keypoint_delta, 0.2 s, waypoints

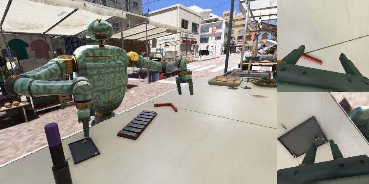R -256 329 589, -4 100 -1, -30 -1 95, 40. L 309 271 941, 12 98 -17, 39 -20 -90, 105. Base. Camera 374, -1 25 97, 100 5 0

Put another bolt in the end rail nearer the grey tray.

R489510499523499506522499506 L500500500500500500500500500 B500500500
